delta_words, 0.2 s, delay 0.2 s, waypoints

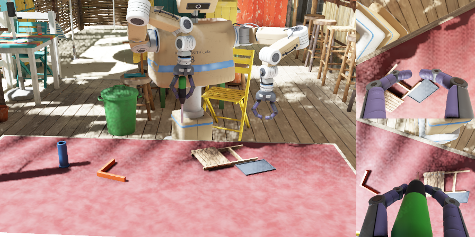R 21 543 1628, -5 100 0, 98 5 20, 28, tips 0 -22 146, 0 23 146. L 410 678 1682, 0 100 0, 90 0 -43, 12, tips 0 15 130, 0 -14 130. Base. Camera 828, 0 37 93, 100 0 0

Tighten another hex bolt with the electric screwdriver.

R right 2 up 2 away 1 tipaway 0 close 15t500526489i500459477 L right 1 away 1 tipaway 0 open 1t500500500i500500500 B528599594
